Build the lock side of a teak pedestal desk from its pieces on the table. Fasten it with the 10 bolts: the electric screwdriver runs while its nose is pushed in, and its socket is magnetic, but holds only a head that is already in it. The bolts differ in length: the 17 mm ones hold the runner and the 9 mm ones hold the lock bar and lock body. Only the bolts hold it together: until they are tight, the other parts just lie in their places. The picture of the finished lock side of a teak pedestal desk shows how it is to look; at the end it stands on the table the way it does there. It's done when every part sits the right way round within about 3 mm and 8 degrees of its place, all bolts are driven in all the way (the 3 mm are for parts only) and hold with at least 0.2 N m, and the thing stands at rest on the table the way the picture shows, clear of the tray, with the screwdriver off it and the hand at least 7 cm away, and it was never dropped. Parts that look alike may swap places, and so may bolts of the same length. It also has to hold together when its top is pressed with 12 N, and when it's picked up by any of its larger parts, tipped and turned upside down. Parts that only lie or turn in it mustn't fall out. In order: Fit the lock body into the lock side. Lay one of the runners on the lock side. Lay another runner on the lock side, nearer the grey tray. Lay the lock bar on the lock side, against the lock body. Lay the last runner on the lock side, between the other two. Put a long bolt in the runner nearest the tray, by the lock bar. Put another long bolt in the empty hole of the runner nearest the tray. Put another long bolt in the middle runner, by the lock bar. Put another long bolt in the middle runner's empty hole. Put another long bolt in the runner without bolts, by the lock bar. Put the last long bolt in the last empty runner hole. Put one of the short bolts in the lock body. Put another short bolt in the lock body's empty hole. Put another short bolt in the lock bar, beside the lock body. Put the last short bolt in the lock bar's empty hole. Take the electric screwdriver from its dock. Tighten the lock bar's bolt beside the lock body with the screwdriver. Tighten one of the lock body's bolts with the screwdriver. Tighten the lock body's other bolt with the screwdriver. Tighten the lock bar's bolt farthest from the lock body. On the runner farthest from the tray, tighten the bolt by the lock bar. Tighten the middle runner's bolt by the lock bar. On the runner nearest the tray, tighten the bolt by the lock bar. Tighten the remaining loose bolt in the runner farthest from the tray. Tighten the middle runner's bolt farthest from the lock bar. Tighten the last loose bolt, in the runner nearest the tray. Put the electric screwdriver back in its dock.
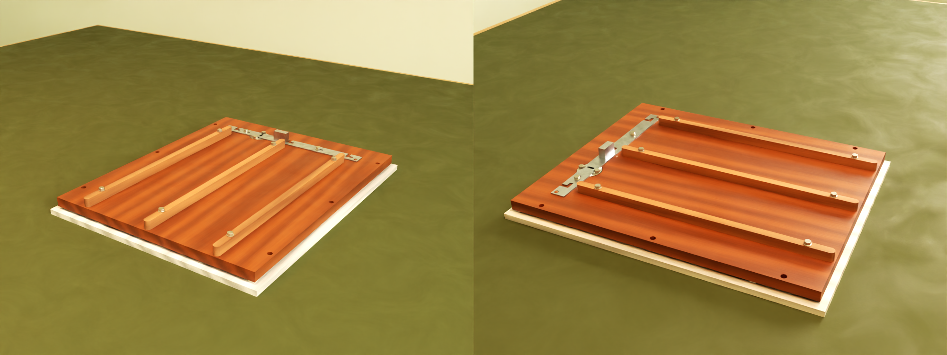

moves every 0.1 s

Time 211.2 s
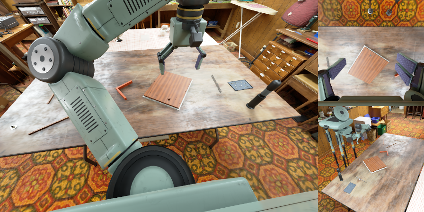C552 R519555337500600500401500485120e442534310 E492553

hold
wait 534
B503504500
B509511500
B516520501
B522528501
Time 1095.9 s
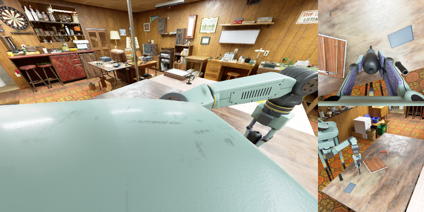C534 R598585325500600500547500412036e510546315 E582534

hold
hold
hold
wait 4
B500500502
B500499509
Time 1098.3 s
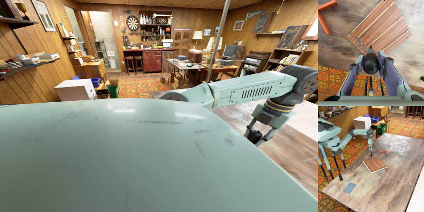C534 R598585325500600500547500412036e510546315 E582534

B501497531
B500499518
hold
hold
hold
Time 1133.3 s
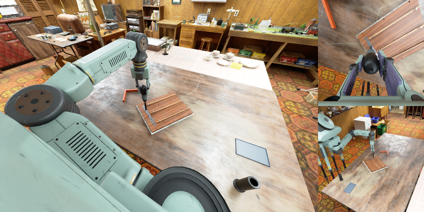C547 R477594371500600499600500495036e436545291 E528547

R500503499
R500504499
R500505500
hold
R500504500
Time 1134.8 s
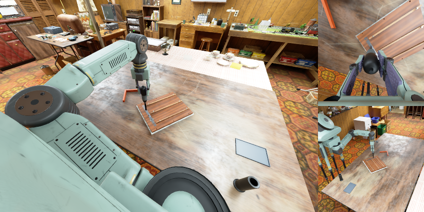C547 R477595371500600500600500495036e436546291 E528547

hold
hold
hold
hold
hold
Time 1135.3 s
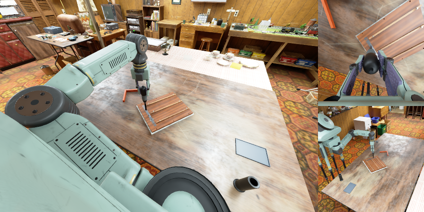C547 R477595371500600500600500495036e435546291 E528547

hold
hold
hold
R500505500
hold
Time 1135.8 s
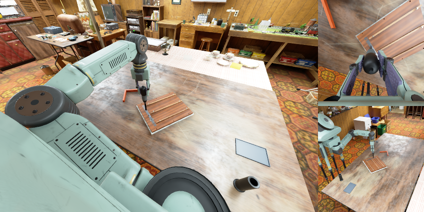C547 R477595371500600500600500495036e435546291 E528547

hold
hold
hold
hold
hold
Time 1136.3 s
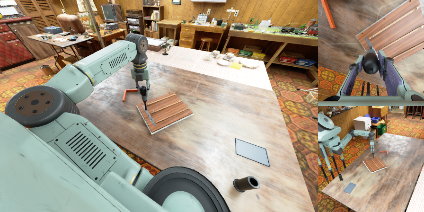C547 R477595371500600500600500495036e436546291 E528547

hold
hold
hold
hold
hold
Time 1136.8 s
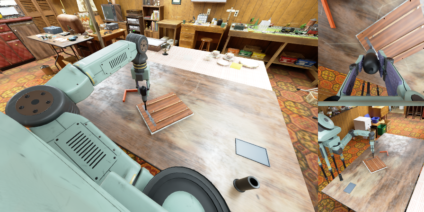C547 R477595371500600499600500495036e436546291 E528547

hold
hold
hold
hold
hold
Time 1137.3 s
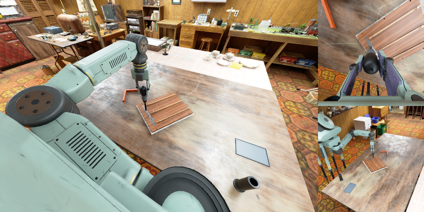C547 R477595371500600499600500495036e436546292 E528547

hold
hold
hold
hold
hold
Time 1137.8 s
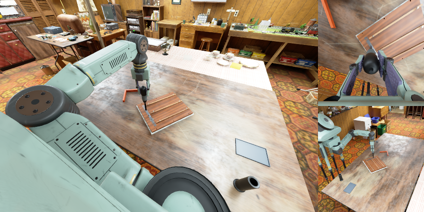C547 R477595371500600499600500495036e436546292 E528547

Re501491496
hold
hold
R500504500
R500501500
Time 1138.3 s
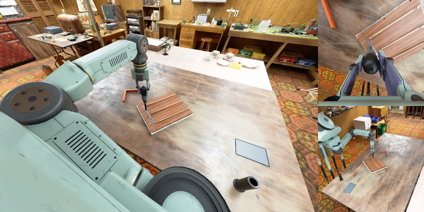C547 R477595371500600499600500495036e436543291 E528547

R500499500
R500498500
R501498500
hold
hold
R500499501
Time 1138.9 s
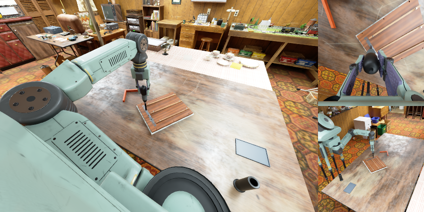C547 R477594371500600500600500495036e436543290 E528547

R500500501
hold
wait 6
R500500500
R500502500
R500505500
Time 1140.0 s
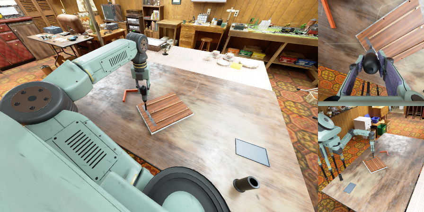C547 R477594371500600499600500495036e437543291 E528547

R500506500
R500504500
hold
R500504500
hold
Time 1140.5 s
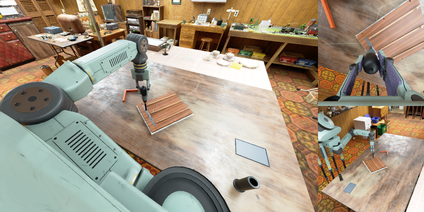C547 R477595371500600499600500495036e436543291 E528547

R499504500
R499504500
R500504500
hold
R501504500
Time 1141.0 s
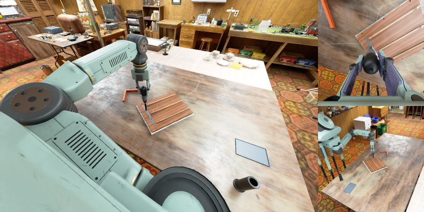C547 R477595371500600500600500495036e436543291 E528547

R501505500
hold
R500504501
hold
hold
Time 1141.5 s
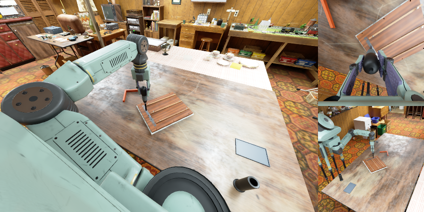C547 R477595371500600499600500495036e436543291 E528547

R499504500
hold
R500505500
hold
hold
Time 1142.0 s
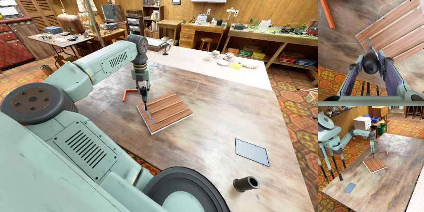C547 R477596371500600499600500495036e436543291 E528547

hold
hold
hold
hold
R500505500
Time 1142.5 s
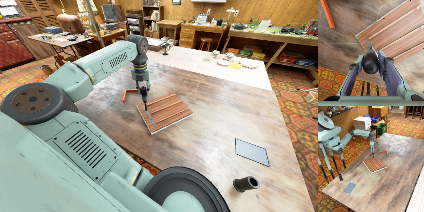C547 R477596371500600499600500495036e436543291 E528547

hold
R500504500
hold
R500504500
hold
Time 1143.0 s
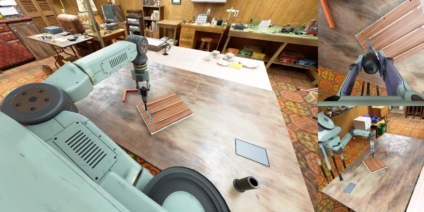C547 R477596371500600499600500495036e436544291 E528547

R500505500
hold
hold
hold
hold
hold
hold
hold
hold
hold
R500505500
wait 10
Re502494498
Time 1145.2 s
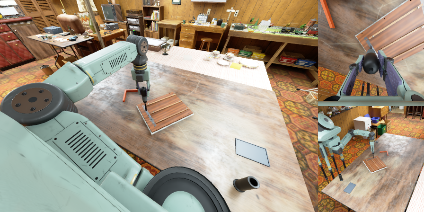C547 R477596371500600500600500495036e436544291 E528547

hold
hold
R500503500
R501496500
R501490499
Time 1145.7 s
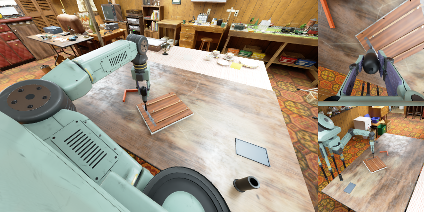C547 R477595371500600500600500495036e437541290 E528547

R501493499
hold
R500498500
hold
hold
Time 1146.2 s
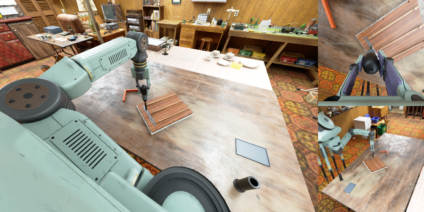C547 R477593371500600500600500495036e437540290 E528547

hold
hold
hold
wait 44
R500495500
R500490501e500503502
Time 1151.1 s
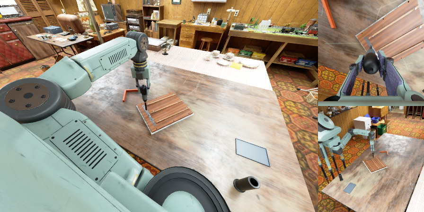C547 R477593371500600500600500495036e437540290 E528547

R503488509e503509512
R506489520
R508493525
R506497523
R504500514
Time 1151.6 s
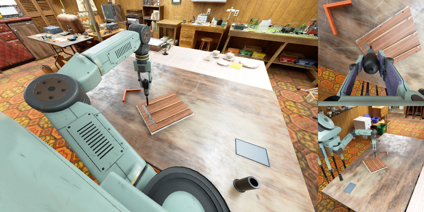C547 R480589380500600499600500495036e442542299 E528547

hold
R501499501
hold
hold
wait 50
R499500502
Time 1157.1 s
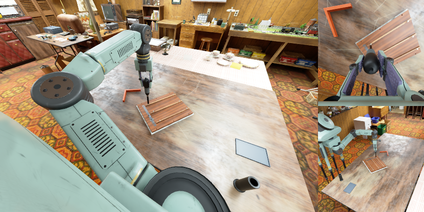C547 R480589381500600500600500495036e443542300 E528547

R499501504
R500502506
R501502505
hold
R500499501
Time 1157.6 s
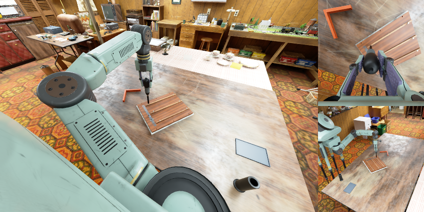C547 R480590383500600500600500495036e444543302 E528547

hold
hold
hold
hold
hold
hold
hold
hold
hold
hold
R501499500
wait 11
R500500500
R500502500
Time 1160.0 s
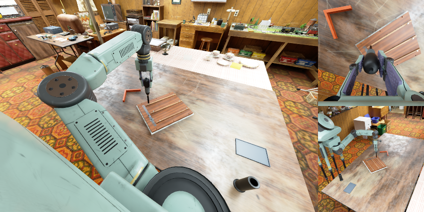C547 R480590384500600500600500495036e444543302 E528547

R500503500
hold
hold
hold
R500500500
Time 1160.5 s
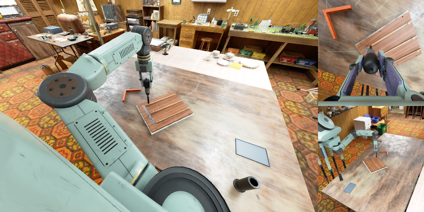C547 R480591384500600500600500495036e444544302 E528547

hold
hold
R500499500
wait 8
R500502500
R500504500
R499506500
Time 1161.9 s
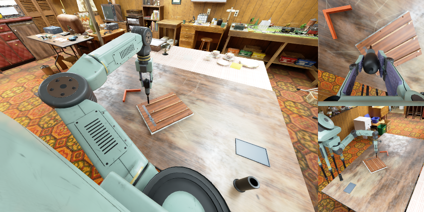C547 R480591384500600500600500495036e444544302 E528547

hold
hold
hold
R500504501
R500505500
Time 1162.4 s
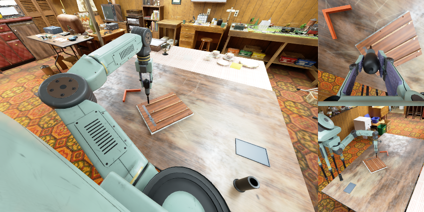C547 R480592384500600500600500495036e444544302 E528547

hold
R500504500
hold
hold
R500505500
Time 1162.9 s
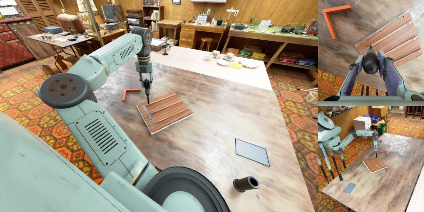C547 R480592384500600500600500495036e444544302 E528547

hold
hold
hold
hold
R499505500
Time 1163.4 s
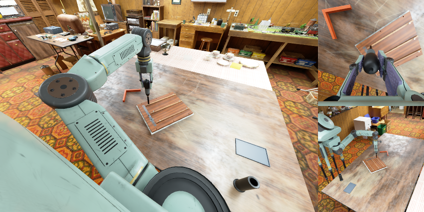C547 R480593384500600500600500495036e444544302 E528547

hold
hold
hold
hold
R500505501
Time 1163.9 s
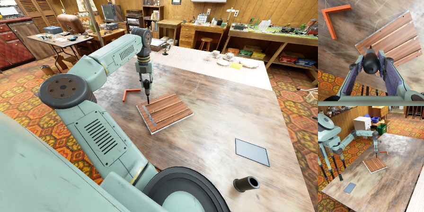C547 R480593384500600500600500495036e444545302 E528547

hold
hold
hold
hold
R500505500
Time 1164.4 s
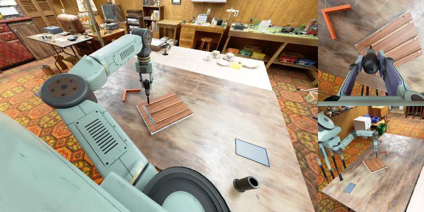C547 R480593384500600500600500495036e444545302 E528547

hold
hold
hold
hold
hold
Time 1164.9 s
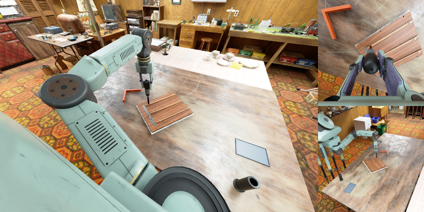C547 R480593384500600500600500495036e444545302 E528547

R500505500
hold
hold
hold
hold
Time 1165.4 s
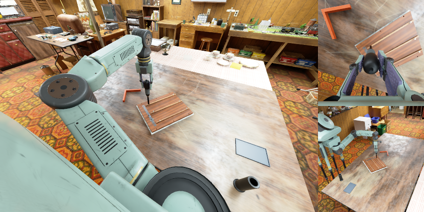C547 R480593384500600500600500495036e444545302 E528547

hold
R500505500
hold
hold
hold
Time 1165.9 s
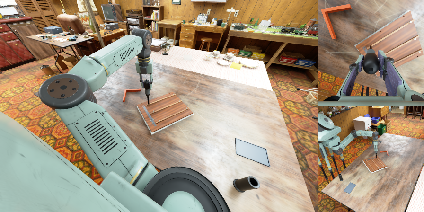C547 R480594384500600500600500495036e444545302 E528547

R499505501
hold
hold
hold
hold
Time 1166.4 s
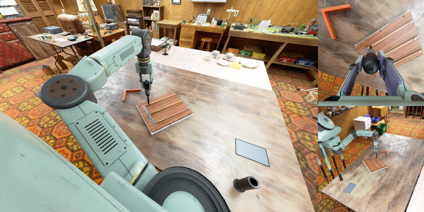C547 R480594384500600500600500495036e444545302 E528547

hold
R500505500
hold
hold
hold
